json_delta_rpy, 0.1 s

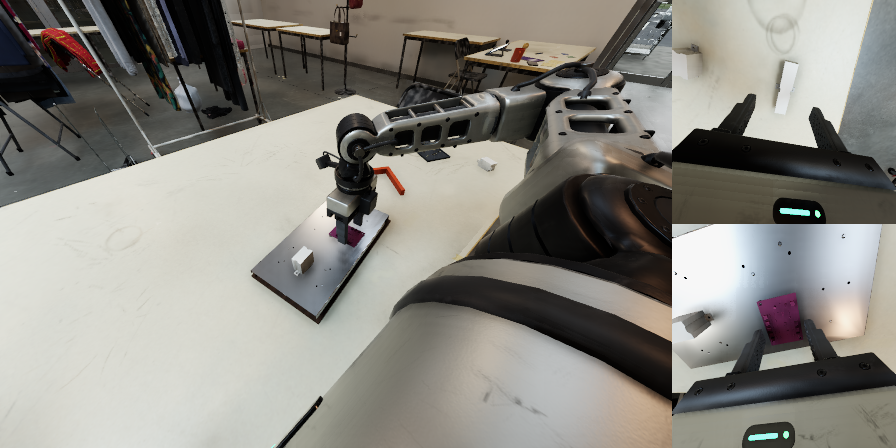R 324 -312 55, 0 -1 -100, 22 -98 1, 55. L 414 435 94, 0 0 -100, 28 96 0, 75. Base. Head -43 46. Camera 99 -55 424, 51 -48 -72, -69 -73 0

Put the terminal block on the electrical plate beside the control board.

{"right": {"position": {"x": -0.8, "y": -0.3, "z": 11.6}}}
